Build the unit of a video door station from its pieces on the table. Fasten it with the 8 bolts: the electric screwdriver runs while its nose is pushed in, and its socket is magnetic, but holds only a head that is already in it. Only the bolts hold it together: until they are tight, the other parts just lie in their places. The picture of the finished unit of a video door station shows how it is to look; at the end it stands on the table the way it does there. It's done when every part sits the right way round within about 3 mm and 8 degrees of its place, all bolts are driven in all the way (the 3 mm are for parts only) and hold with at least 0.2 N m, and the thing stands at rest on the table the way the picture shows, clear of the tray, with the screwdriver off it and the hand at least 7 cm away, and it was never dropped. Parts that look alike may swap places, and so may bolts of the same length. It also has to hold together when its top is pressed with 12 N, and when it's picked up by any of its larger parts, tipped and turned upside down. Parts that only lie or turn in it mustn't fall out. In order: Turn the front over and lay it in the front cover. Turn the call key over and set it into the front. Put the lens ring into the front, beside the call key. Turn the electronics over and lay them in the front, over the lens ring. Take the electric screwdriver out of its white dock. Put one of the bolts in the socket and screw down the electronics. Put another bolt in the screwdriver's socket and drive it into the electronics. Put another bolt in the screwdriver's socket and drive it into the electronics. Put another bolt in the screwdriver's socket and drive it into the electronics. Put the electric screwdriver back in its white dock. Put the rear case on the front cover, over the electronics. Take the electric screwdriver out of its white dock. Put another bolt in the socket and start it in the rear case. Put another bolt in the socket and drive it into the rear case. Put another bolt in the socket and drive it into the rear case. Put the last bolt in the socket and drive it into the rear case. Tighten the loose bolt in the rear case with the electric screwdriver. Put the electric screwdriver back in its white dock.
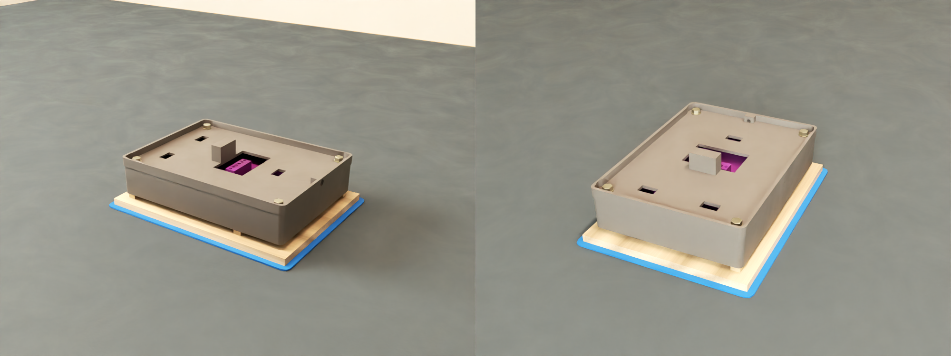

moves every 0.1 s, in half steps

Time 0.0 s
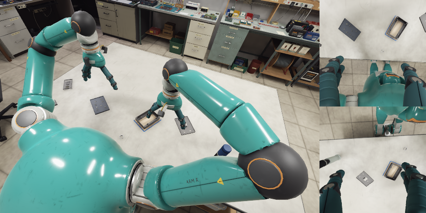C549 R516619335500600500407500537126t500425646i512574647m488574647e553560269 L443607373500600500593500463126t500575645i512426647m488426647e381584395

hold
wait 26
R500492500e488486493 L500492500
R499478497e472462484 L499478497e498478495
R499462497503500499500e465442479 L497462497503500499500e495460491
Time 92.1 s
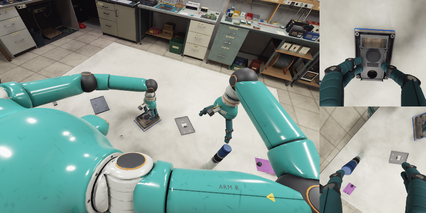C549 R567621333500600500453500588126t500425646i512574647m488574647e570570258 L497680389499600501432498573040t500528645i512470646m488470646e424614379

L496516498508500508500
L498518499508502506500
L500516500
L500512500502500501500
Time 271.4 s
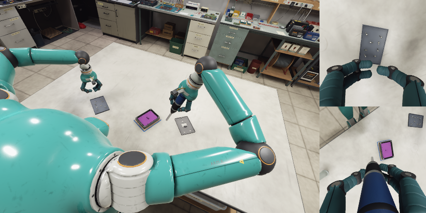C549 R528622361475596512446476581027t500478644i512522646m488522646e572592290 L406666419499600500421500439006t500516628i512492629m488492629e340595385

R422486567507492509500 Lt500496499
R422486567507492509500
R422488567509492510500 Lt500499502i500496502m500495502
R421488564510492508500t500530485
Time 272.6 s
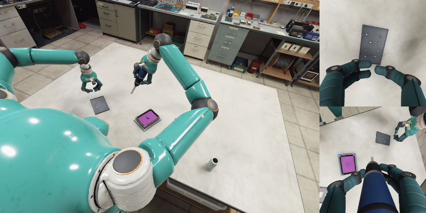C549 R483617396459589518441459570027t500478644i512522646m488522646e548595331 L406666419499600500421500439005t500512629i512490630m488490630e340595385

R490496504
hold
hold
hold
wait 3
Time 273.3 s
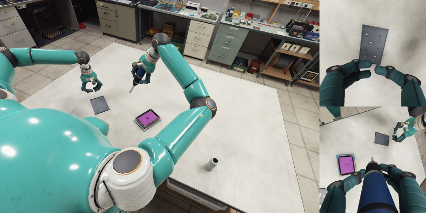C549 R482617397459589518441459570027t500478644i512522646m488522646e547595332 L406666419500600500421500439005t500512629i512490630m488490630e340595385

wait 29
L500500500500496500500
L500504500500488500500
L502506501500478500500
L504510500500462500500
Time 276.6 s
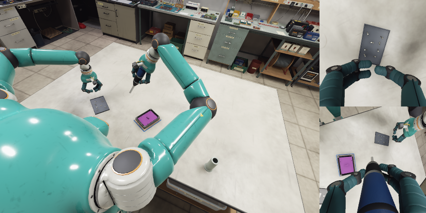C549 R482617397459589518441459570027t500478644i512522646m488522646e547595332 L406667419499600500427499432005t500512629i512490630m488490630e341595385

L506512500500448500500
L506516500500438500500
L507516499502432501500
L507518499502430501500e507508503
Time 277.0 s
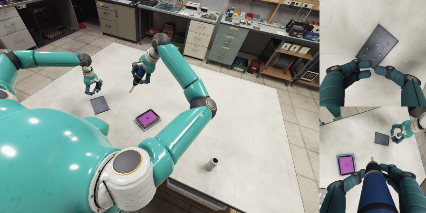C549 R482617397459589518441459570027t500478644i512522646m488522646e547595332 L407670419499600500464500407005t500512629i512490630m488490630e342598386

L506518500500430500500
L508518501500428500500
Rt500530486 L509518499500428500500
L507518499501430498500
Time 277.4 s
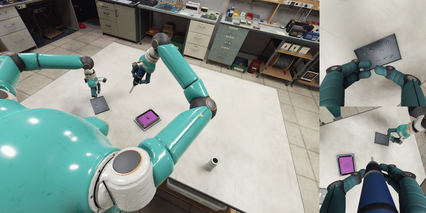C549 R482617397459589518441459570027t500478644i512522646m488522646e547595332 L409674419499600500517500401005t500512629i512490630m488490630e344601386

L506518500500430500500
L507518499500430500500e509510504
L509518499502430501500
L508516501502430501500
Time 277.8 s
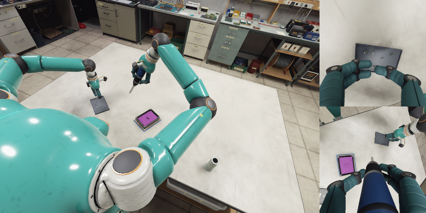C549 R482617397459589518441459570027t500478644i512522646m488522646e547595332 L411678419499600500564500423005t500512629i512490630m488490630e346604387

L508516501500432500500
L506516500500438500500
L504514500500448500500
L504508500501464498500
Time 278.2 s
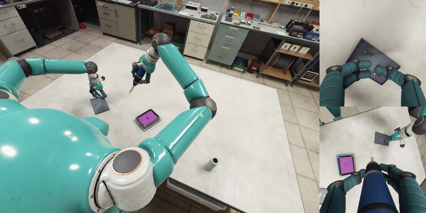C549 R482617397459589518441459570027t500478644i512522646m488522646e547595332 L412681419499600499592501460005t500512629i512490630m488490630e347607387

L503504499501478498500
hold
hold
hold
L500500500
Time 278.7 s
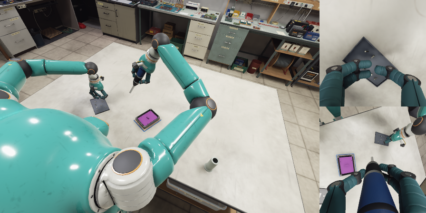C549 R482617397459589518441459570027t500478644i512522646m488522646e547595332 L412682419500600499595500469005t500512629i512490630m488490630e347608387

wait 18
Ri500474489
hold
hold
hold
hold
hold
hold
hold
hold
hold
hold
hold
L500506500
L500516500500502500500
L498532499500506500500
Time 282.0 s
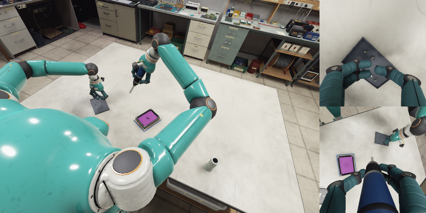C549 R482617397459589518441459570027t500478644i512522646m488522646e547595332 L412684419500600499595500468005t500512629i512490630m488490630e348609387

L497542501500508500500e506512500
L497540501502506501500
L500532500502504501500
L501522498500502500500
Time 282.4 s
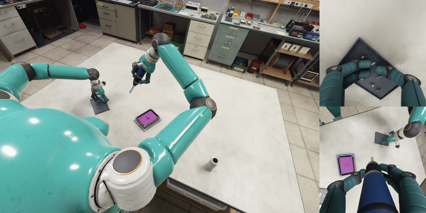C549 R482617397459589518441459570027t500478644i512522646m488522646e547595332 L412693419499600500593501464005t500512629i512490630m488490630e349612387

L500512500
L498506499
hold
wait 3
Li500499501
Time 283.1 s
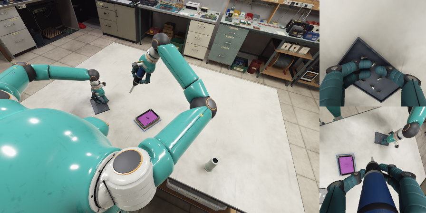C549 R482617397459589518441459570027t500478644i512522646m488522646e547595332 L412694419499600500593500464005t500512629i512490630m488490630e349613386

hold
hold
L500502500
L500504500
hold
Lt500499501
Lm500500501
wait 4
Lt500501501
Li500499502
hold
Lt500496501i500504501m500505501
L500502500t500495500i500505500m500505500
L500502500i500505500m500505500
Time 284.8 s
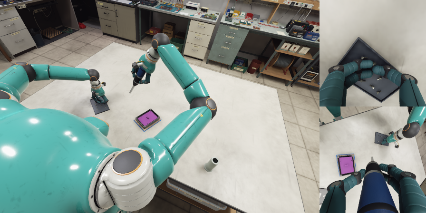C549 R482617397459589518441459570027t500478644i512522646m488522646e547595332 L412694419499600500593501464000t500507630i512493631m488494631e349613387

Lt500499499i500501499m500501499
Lt500498499i500502499m500502499
Lt500496497i500503498m500504498
L500498500i500504498
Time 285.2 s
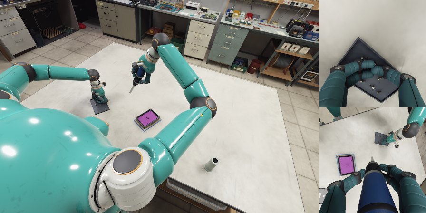C549 R482617397459589518441459570027t500478644i512522646m488522646e547595332 L412694419499600500593500464000t500505628i512496629m488496630e349613387

L500494500t500498499i500502499m500502499
L500488500i500501500
L500476500
L500466500
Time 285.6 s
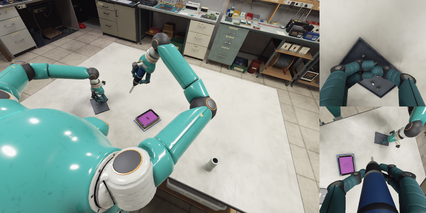C549 R482616397459589518441459570027t500478644i512522646m488522646e547595332 L412690419499600500593501464000t500505628i512496630m488496630e349612387

L500466500
L500474500
hold
L500496500
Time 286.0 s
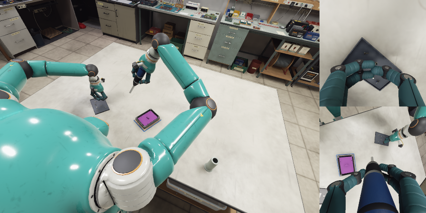C549 R482617397459589518441459570027t500478644i512522646m488522646e547595332 L412685419499600500593500464000t500505628i512496630m488496630e348609387

hold
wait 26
L500492500
L503484499499502497500
L510470496498506490500
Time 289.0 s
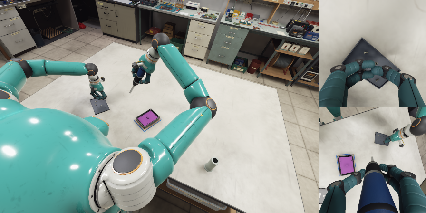C549 R482617397459589518441459570027t500478644i512522646m488522646e547595332 L413683419501600499593499463000t500505628i512496630m488496630e347608387

L524458490494512482500
L542450483490520468500
L558448476486526455500
L568448472488532445500
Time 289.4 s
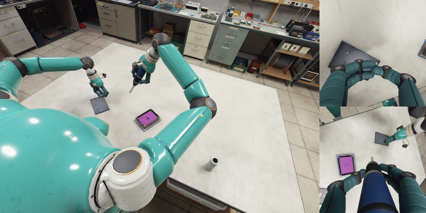C549 R482617397459589518441459570027t500478644i512522646m488522646e547595332 L423672415527596489582472450000t500505628i512496630m488496630e344606385

L575448471489534437500
L578448470493534434500
L580448470495530433500
L581450471500526433500e505552487
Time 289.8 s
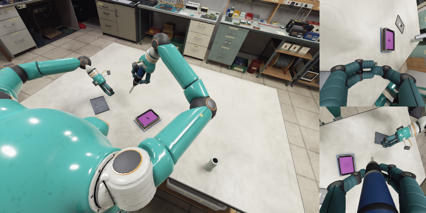C549 R482617397459589518441459570027t500478644i512522646m488522646e547595332 L442660408564572474544437436000t500505628i512496630m488496630e341614382

L580456470502524434500
L571466471503518445500i500502499
L563478474502512460500t500498499m500502499
L552490479502508475500
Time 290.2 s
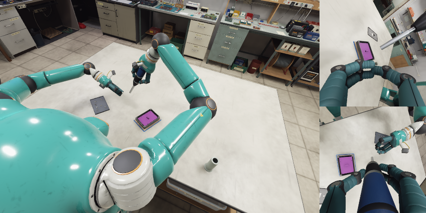C549 R482616397459589518441459570027t500478644i512522646m488522646e547595332 L457653402582545466511428431000t500505628i512496630m488496630e346626380

L542500483501502487500t500497498i500503499m500503499
L529506488
L519508491501500498500
L509504495t500496498
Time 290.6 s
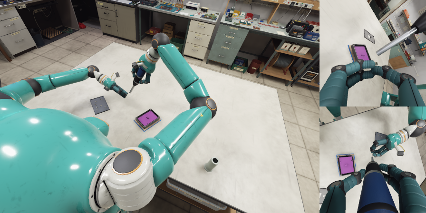C549 R482617397459589518441459570027t500478644i512522646m488522646e547595332 L463654400584542466508429431000t500505628i512497630m488497630e350630380

hold
L500500500
hold
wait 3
Lt500497499
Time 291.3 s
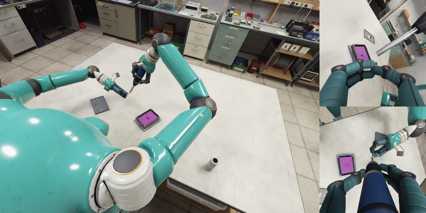C549 R482617397459589518441459570027t500478644i512522646m488522646e547595332 L463654400584542466508429431000t500505629i512496630m488497630e351630380

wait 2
Lm500502499
hold
Li500502499
hold
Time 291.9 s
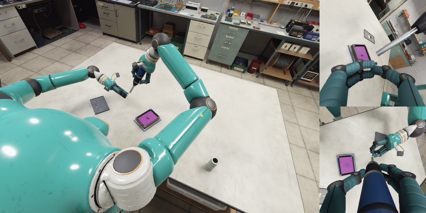C549 R482617397459589518441459570027t500478644i512522646m488522646e547595332 L463654400584542466508429431000t500504629i512496630m488497630e351630380

Lt500498499
R497498497 L498500499495500491500
R493500495 L498502499491500479500
R485500494 L498506499488500471500
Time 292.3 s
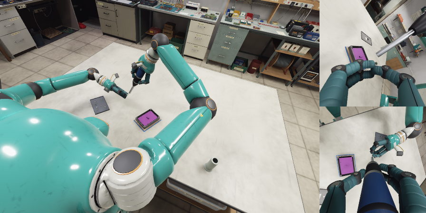C549 R481617396459589518441459570027t500478644i512522646m488522646e547596332 L463654400588532464501425434000t500504629i512496630m488497630e351634378

R482500492 L500504500487500469500
R483498493 L500504500487500469500
R490500494 L500502500490500472500
R495498496 L500500500494500484500
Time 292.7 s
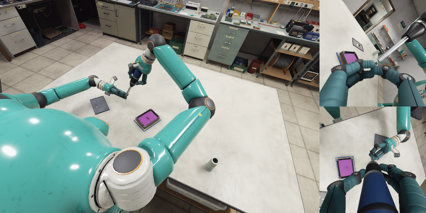C549 R478617395459589518441459570027t500478644i512522646m488522646e546596332 L463654400592510463484422440000t500505629i512496630m488497630e354645371

L500498500498500495500
hold
R500498500
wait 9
R500498500
R498500499m500475489
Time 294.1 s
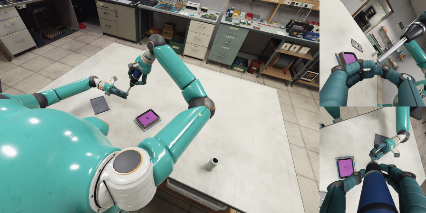C549 R477617395459589518441459570027t500478644i512522646m488522646e546596333 L463654400592509463484421440000t500505629i512496630m488497630e355646370

R498502499
R500502500
R500500500 L500498500502500505500
L500498500508500518500
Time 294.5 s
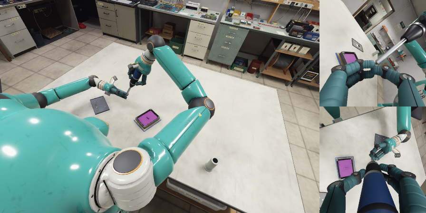C549 R477618395459589518441459570027t500478644i512522646m488522646e546596333 L463654400592513463486422440000t500505629i512496630m488497630e354645371

L498496499511500526500
L501496498512500529500e482446532
L501498498512500529500
L500496500512500529500t500498498m500503499
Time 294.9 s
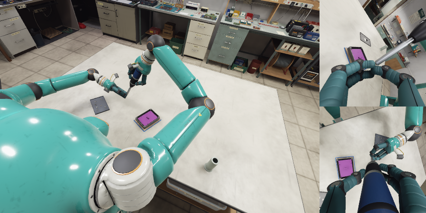C549 R477618395459589518441459570027t500478644i512521646m488522646e546596332 L463654400587535465503426433000t500505629i512496630m488497630e351634377

R500500500494514504500 L501498498508500523500
R501498498484542508500 Lt500499499m500501499
R501498498476562512500 Lt500498499m500501499
R499498497471568512500 Lm500502499
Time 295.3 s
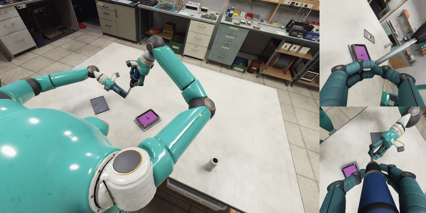C549 R477618395460590519470468590027t500478644i512521646m488522646e546596332 L463654400584542466508428431000t500505629i512496630m488496630e350630380

R498498499470568514500e503490499 L500500500
R500498500472568514500
R500498500473568513500
R498496499471568512500
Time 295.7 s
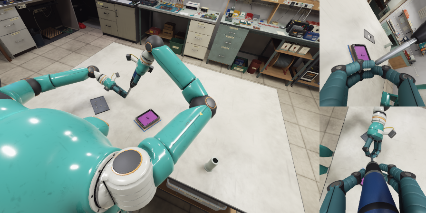C549 R477618395462590520522488597027t500478644i512522646m488522646e546595332 L463654400584542466508428431000t500505629i512496630m488496630e350630380

R498496499476552510500
R500498500489526506500
R500498500504490500500
R501498498520456493500
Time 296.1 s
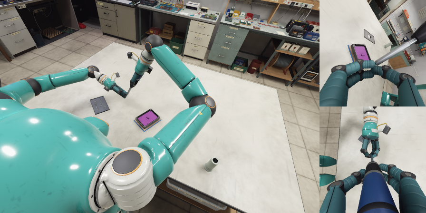C549 R477618395462590519530492595027t500478644i512522646m488522646e546594332 L463654400584542466508428431000t500505629i512496630m488497630e350630380

R501498498529436488500
R502498501531430487500
R500498500524444490500
R500498500510474496500
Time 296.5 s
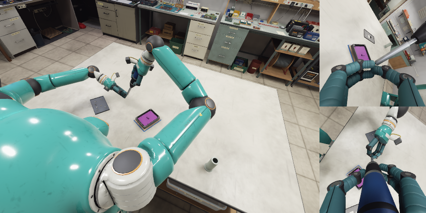C549 R477618395460590519486474595027t500478644i512522646m488522646e546596332 L463654400584542466508428431000t500505629i512496630m488497630e350630380

hold
R503494499
hold
hold
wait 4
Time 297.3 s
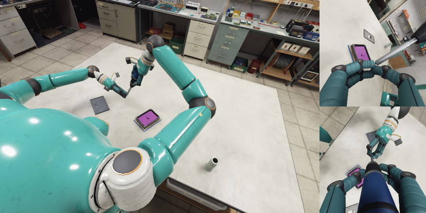C549 R478618395460590519486473595027t500478644i512522646m488522646e546596332 L463654400584542466508428431000t500505629i512496630m488497630e350630380

hold
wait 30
Lt500499499i500500499m500500499
Lt500504500i500496500m500496500
Lt500507500i500492500m500492500
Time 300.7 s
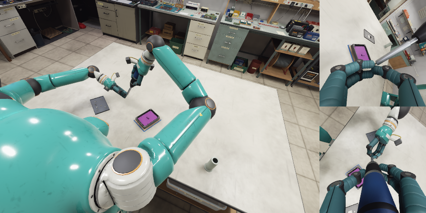C549 R478618395460590519486473595027t500478644i512522646m488522646e546596332 L463654400584542466508428431000t500507629i512494630m488494630e350630380

Lt500508500i500492500m500492500
hold
Lt500503500
hold
hold
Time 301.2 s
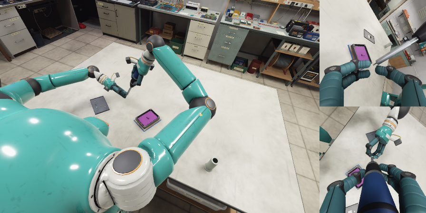C549 R478618395460590519486473595027t500478644i512522646m488522646e546595332 L463654400584542466508428431009t500514629i512488630m488488630e350630380

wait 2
R503496497 L495498502
R509492495 L488494504t500499500i500501500m500501500
R516500492498498495500 L475490509501500503500
R520514489496494488500 L462490512502500505500
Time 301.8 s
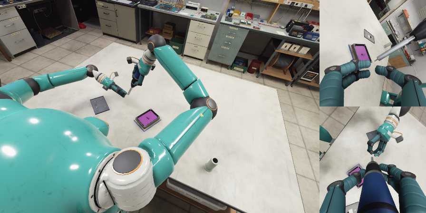C549 R480618394461590519485474595027t500478644i512522646m488522646e547595331 L460653401584543466509428431008t500513629i512488630m488488630e349629380

R518536488495490476500 L447498517504500517500t500498500
R514558486492486468500 L435510516509498530500t500497499i500502499m500502499
R510576487489482463500 L427522515515498543500t500496498i500503499m500503499
R507584488489482463500e474504521 L422536515516496554500t500496498i500503499m500503499
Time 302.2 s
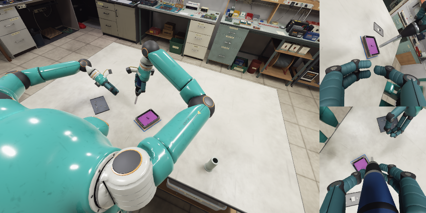C549 R483630391481598510471484594027t500478644i512522646m488522646e545595334 L446655404573562470524437426003t500510628i512490630m488490630e341619380

R506576492492486468500 L420542514518494562500t500501501i500500501m500500501
R507564494492490477500 L418546514521494563500t500503502
R504548495495494487500 L418550514521494563500
R502534496498498495500 L418550515521494563500
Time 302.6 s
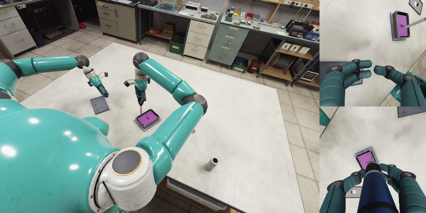C549 R485645389498600503461496592027t500478644i512522646m488522646e540598337 L427666408538591485551466421004t500511629i512490630m488490630e339607383

R500522500 L426548512520494556500
R500514500 L440548509519494549500
R500506500 L458546506513496536500
L477542503507498520500
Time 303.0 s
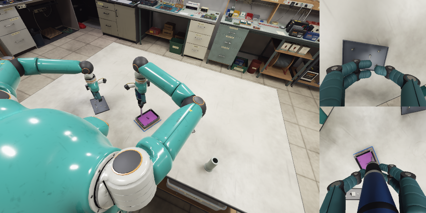C549 R485649389498600503461496592027t500478644i512522646m488522646e540600336 L413677410504600498561496421005t500512629i512490631m488490631e342606385

L488534502502500510500
L494522500e504504502
L498510499
L500504500
